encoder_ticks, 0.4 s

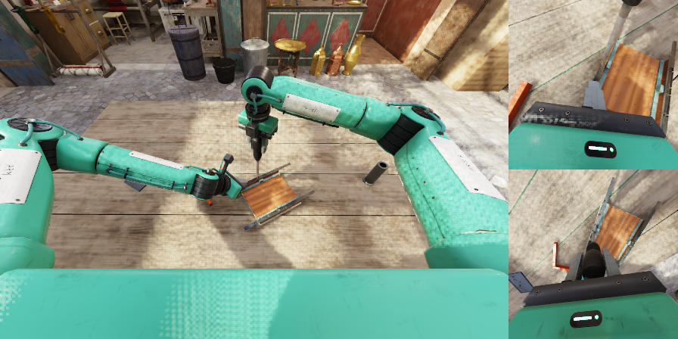R joints 82 19 -78 97 -97 100 107, 555 -11 216, -1 -1 -100, -50 -86 1, 37. L joints 84 37 -121 121 14 -41 -100, 520 42 53, 50 -51 -70, -71 -70 0, 0. Torso joints 616. Base. Head 0 52. Camera 129 1 640, 61 0 -79, 0 -100 0
2979,2263,1155,3155,947,3191,3270,37,3004,2465,670,3419,2207,1586,907,0,616,0,0,2048,2048,2640

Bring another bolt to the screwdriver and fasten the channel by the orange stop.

2980,2262,1156,3154,948,3192,3269,28,3002,2460,666,3412,2212,1588,906,0,616,0,0,2048,2049,2640
